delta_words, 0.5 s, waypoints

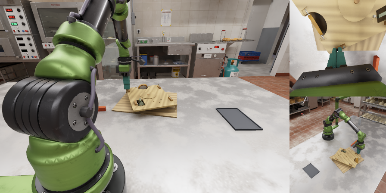R -98 256 672, 0 100 0, -3 0 -100, 5. Camera 314, -1 43 90, 100 1 0

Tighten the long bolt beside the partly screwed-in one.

R right 2 away 4 cw 44 open 1
